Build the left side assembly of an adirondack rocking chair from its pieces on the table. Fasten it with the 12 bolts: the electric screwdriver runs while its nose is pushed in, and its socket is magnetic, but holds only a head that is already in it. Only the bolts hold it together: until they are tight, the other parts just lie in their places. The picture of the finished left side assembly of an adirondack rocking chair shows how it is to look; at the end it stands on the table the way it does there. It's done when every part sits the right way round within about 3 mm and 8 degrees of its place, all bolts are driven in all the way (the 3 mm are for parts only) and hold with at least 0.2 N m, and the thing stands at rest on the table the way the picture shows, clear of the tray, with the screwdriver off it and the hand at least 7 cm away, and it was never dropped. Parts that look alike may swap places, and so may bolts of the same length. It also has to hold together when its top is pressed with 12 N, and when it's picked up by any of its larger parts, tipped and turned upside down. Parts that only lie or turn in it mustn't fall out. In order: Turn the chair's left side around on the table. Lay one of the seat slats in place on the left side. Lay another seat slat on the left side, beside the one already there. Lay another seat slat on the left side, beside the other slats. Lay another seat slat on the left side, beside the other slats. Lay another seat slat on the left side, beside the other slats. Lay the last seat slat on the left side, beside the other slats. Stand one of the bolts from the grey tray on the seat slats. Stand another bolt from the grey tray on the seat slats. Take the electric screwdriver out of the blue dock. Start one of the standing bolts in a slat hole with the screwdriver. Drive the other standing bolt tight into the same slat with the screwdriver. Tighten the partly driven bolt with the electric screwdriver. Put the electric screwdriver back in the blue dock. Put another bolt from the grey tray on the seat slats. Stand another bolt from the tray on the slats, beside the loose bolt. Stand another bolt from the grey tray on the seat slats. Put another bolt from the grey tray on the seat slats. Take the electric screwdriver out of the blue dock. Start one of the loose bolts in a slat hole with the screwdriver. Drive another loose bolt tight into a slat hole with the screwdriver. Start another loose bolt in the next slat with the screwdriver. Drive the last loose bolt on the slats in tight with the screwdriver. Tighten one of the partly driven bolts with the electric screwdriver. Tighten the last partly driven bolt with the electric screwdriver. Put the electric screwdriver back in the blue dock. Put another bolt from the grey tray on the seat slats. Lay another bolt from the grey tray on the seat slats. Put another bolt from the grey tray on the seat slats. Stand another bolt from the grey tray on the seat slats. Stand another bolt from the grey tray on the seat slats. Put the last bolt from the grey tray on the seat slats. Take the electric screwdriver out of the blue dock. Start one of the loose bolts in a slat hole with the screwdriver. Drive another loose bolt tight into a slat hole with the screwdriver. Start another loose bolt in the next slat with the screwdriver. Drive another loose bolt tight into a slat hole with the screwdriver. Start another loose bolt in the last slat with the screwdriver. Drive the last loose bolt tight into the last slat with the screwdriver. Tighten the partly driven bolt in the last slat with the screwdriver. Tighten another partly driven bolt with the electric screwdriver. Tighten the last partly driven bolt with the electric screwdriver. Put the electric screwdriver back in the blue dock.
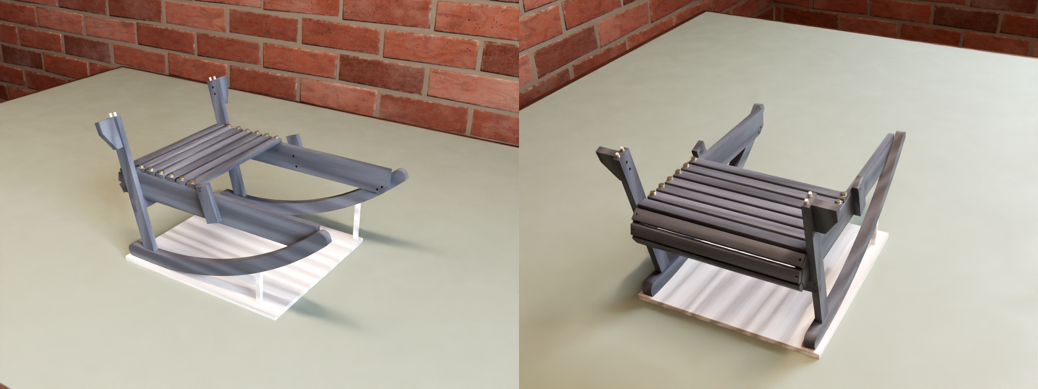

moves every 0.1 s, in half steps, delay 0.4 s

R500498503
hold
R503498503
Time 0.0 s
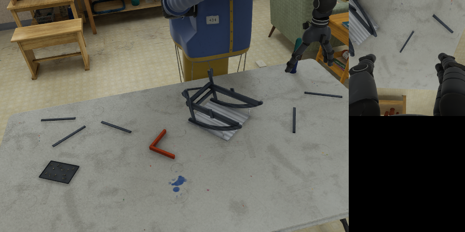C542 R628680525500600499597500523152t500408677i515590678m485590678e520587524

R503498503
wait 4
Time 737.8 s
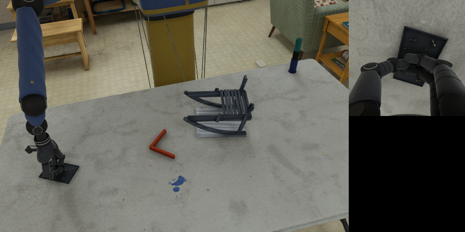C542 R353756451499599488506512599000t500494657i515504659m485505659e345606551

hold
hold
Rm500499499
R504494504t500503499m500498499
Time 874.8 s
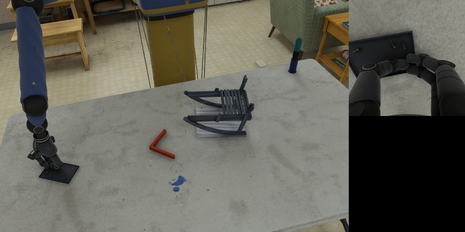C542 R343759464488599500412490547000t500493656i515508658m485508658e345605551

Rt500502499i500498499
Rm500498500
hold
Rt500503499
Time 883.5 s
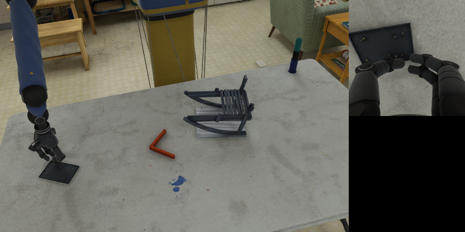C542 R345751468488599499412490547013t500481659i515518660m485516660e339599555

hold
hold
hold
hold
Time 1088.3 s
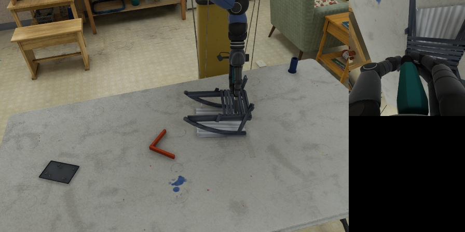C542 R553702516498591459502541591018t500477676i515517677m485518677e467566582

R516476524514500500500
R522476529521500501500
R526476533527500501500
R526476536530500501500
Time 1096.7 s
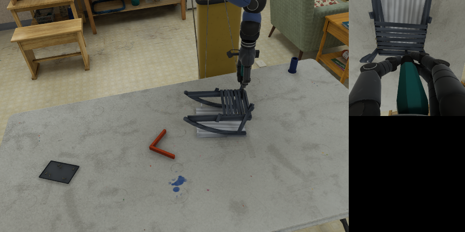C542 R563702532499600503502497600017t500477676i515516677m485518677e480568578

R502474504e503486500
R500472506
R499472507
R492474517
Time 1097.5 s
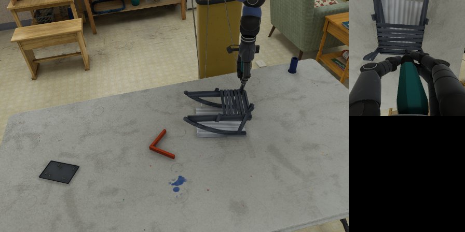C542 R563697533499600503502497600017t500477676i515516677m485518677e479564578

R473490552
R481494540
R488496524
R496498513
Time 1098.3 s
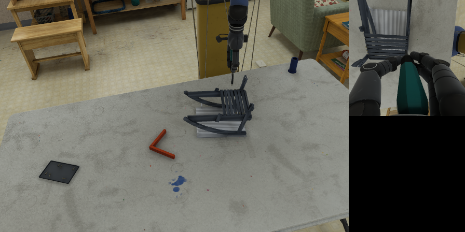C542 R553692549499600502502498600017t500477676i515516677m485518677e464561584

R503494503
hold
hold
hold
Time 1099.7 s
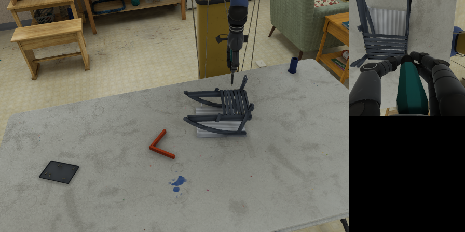C542 R553693549499600503501497600017t500477676i515516677m485518677e464561584

hold
hold
hold
hold
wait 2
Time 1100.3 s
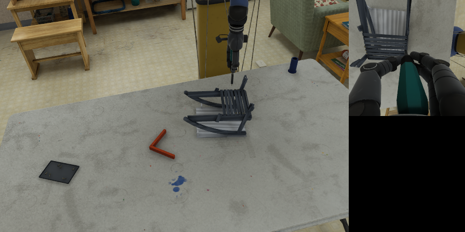C542 R553693549499600503501497600017t500477676i515516677m485518677e464561584

hold
hold
hold
hold
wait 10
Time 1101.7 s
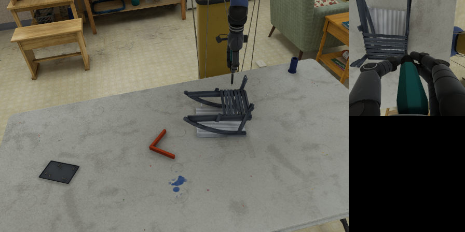C542 R553693549499600503501497600017t500477676i515516677m485518677e464561584

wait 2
R500498503
R500504503
R500512503
R499516501
R499514501
R500510503
R500504503
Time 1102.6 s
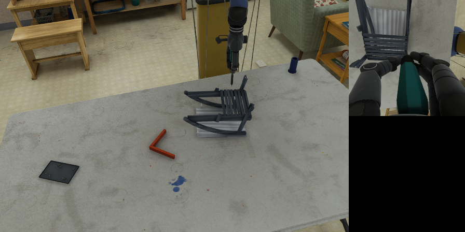C542 R553694549499600503501497600017t500477676i515516677m485518677e464561584

R503502503
R503500503
hold
hold
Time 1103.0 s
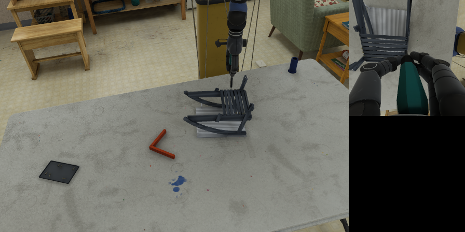C542 R552698549499600504501496600017t500477676i515516677m485518677e464564583

hold
hold
hold
hold
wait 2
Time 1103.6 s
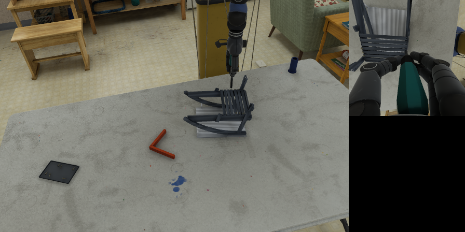C542 R552698549499600503501497600017t500477676i515516677m485518677e464565583

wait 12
R503494503
hold
hold
hold
hold
R501496501
R501498501
hold
hold
R502496504
hold
hold
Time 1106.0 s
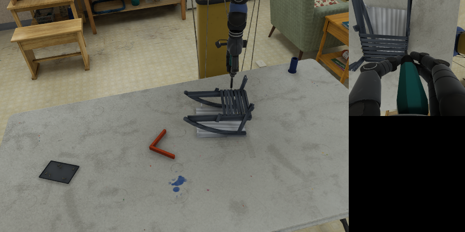C542 R553699549499600503501497600017t500477676i515516677m485518677e464565583

hold
hold
hold
hold
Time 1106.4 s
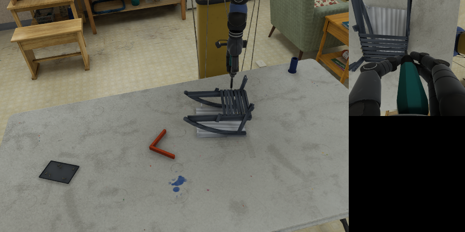C542 R553699549499600503501497600017t500477676i515516677m485518677e464565583

hold
hold
hold
hold
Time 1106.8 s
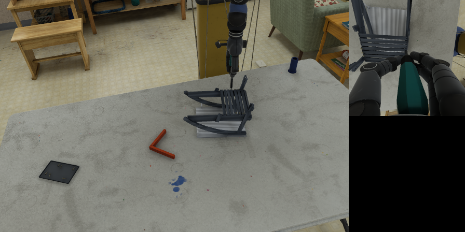C542 R553699549499600503501497600017t500477676i515516677m485518677e464565583

hold
hold
hold
hold
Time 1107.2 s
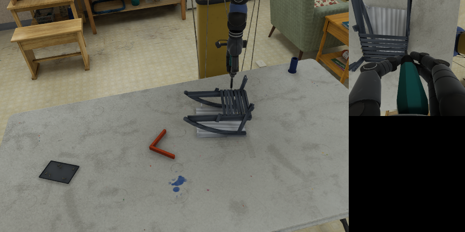C542 R553699549499600503501497600017t500477676i515516677m485518677e464565583

hold
R501496501
R503498503e504500498
hold
R503496503
R504494501
R506494503
hold
R503496503
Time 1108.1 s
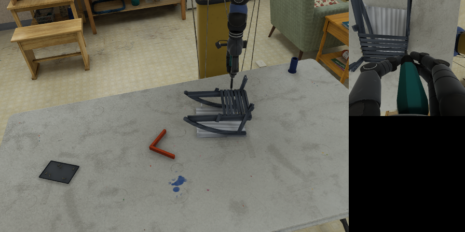C542 R553699549499600503501497600017t500477676i515516677m485518677e465564583

R503500503
R503502503
hold
hold
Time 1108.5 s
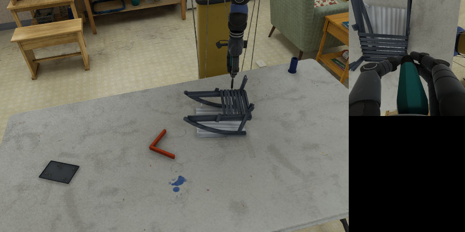C542 R553699549499600503501497600017t500477676i515516677m485518677e465564583

R503498503
R502500504
hold
R499500504
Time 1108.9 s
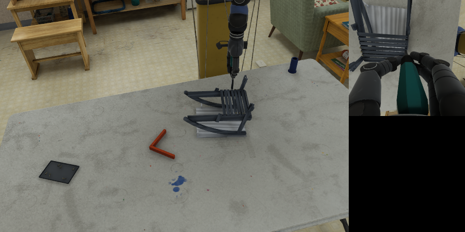C542 R554700549499600503501497600017t500477676i515516677m485518677e466565582

hold
R499500501
R500498500
hold
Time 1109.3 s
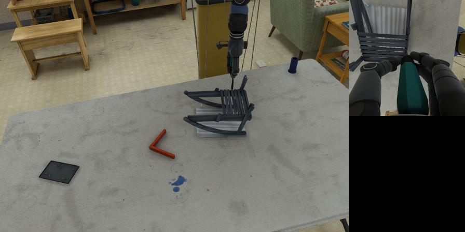C542 R554700549499600503501497600017t500477676i515516677m485518677e466565582

R503498503
hold
hold
R502498504
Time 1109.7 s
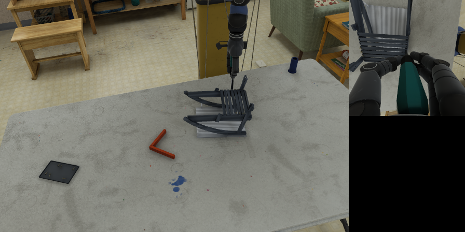C542 R553700549499600503501497600017t500477676i515516677m485518677e465565583

hold
R502498504
hold
hold
hold
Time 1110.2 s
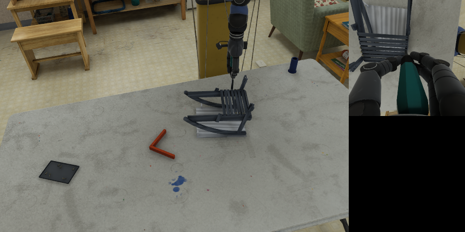C542 R553700549499600503501497600017t500477676i515516677m485518677e466565582

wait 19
R503502503
R503504503
hold
R500502503
hold
R501502501
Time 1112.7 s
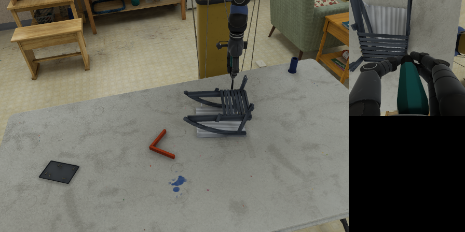C542 R554700549499600503501497600017t500477676i515516677m485518677e466565582

R501504501
hold
Rt500520492
hold
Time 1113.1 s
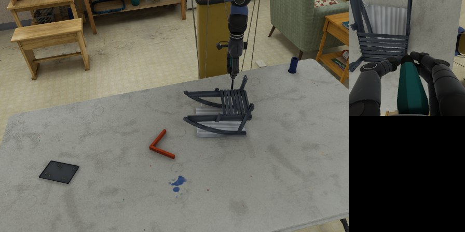C542 R554701549499600503501497600017t500477676i515516677m485518677e466566582

hold
R502502504
hold
hold
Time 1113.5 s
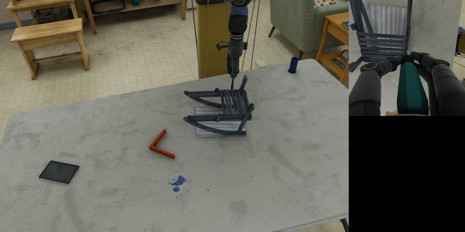C542 R554701549499600503501497600017t500477676i515517677m485518677e466566582

hold
R502502504
hold
hold
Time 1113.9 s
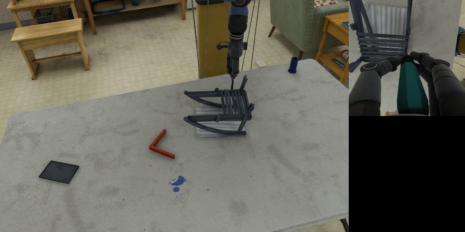C542 R554701549499600503501497600017t500477676i515516677m485518677e466566582

hold
R502502504
hold
hold
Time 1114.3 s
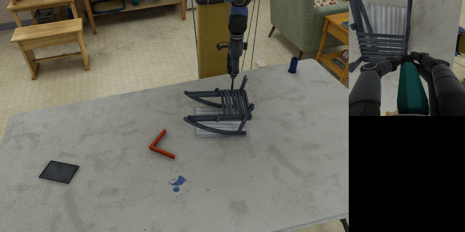C542 R554701549499600503501497600017t500477676i515516677m485518677e466566582

R500502503
hold
hold
R502502504
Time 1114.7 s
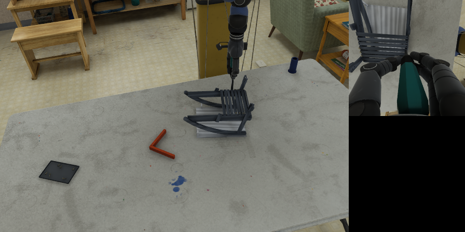C542 R554701549499600503501497600017t500477676i515516677m485518677e466566582

hold
R500502503
hold
R500502503
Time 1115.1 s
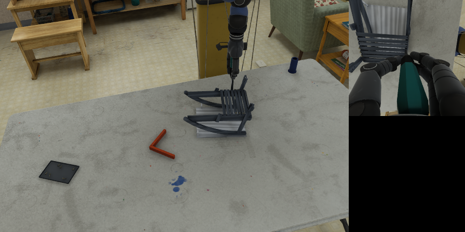C542 R554702549499600503501497600017t500477676i515516677m485518677e466566582

hold
hold
R502502504
hold
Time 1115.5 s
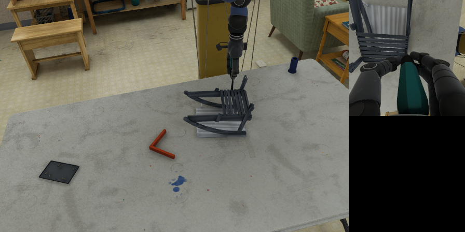C542 R553702549499600503501497600017t500477676i515516677m485518677e466566582

hold
R500502503
hold
hold
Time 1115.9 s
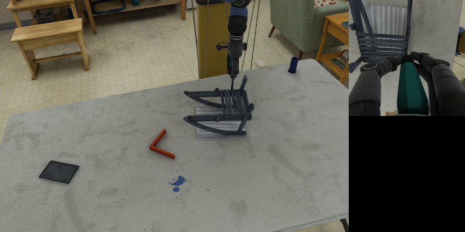C542 R553702549499600503501497600017t500477676i515516677m485518677e466567582

hold
hold
hold
hold
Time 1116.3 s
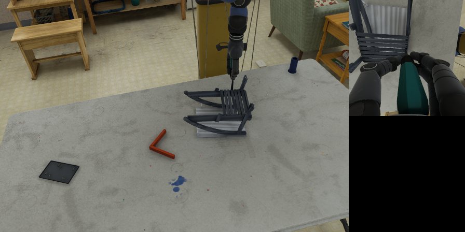C542 R553702549499600503501497600017t500477676i515516677m485518677e466567582

hold
hold
hold
hold
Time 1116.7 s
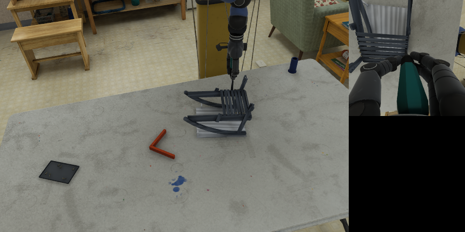C542 R553702549499600503501497600017t500477676i515517677m485518677e466567582

hold
hold
hold
hold
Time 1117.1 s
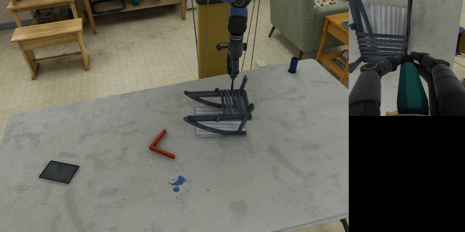C542 R553702549499600503501497600017t500477676i515517677m485518677e466567582

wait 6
R502498504
R500494500503500500500
R500496486518500501500
R501500470533500501500
R502502463540500502500
R500506465540500502500e590522475
R502510466538500500500
R501508470534500502500
